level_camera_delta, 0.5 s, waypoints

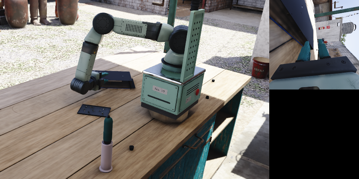R -112 632 1570, 48 10 87, 2 -99 10, 28. Camera 1478, 3 40 91, 100 -8 0

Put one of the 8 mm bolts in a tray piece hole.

R440469415446507533514
